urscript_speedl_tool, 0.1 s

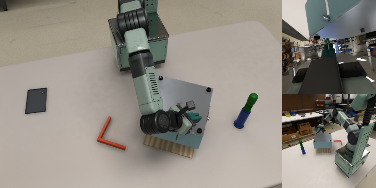R 206 841 553, 72 54 44, -52 0 85, 5. Camera 1085, 0 78 62, 100 0 0

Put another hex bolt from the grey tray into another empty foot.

speedl(in_tool([0.009, -0.023, 0.004, 0.00, 0.00, 0.00]), a=5)
rq_move(254)
